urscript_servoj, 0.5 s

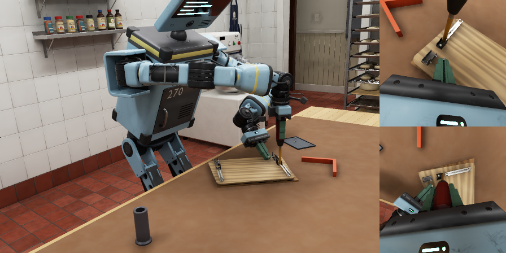R joints 116 -3 -102 60 98 -80 19, 553 54 904, 0 1 -100, 69 -72 -1, 30. L joints 82 37 -99 117 1 -65 -96, 482 74 790, 72 -27 -64, -35 -94 0, 2. Torso joints 427. Base. Camera 1174 -1157 1352, -64 71 -29, 75 65 -6
servoj([2.0216, -0.0588, -1.7875, 1.0494, 1.7048, -1.3876, 0.3273]) # right
rq_move(184) # right
servoj([1.4245, 0.6371, -1.7308, 2.0495, 0.0221, -1.1334, -1.6756]) # left
rq_move(251) # left
set_torso([0.427])
set_base([0.000, 0.000, 0.0000])

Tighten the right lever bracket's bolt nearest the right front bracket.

servoj([2.0351, -0.0528, -1.7752, 1.0688, 1.7033, -1.4006, 0.2988]) # right
rq_move(254) # right
servoj([1.4237, 0.6342, -1.7326, 2.0414, 0.0293, -1.1294, -1.6766]) # left
rq_move(255) # left
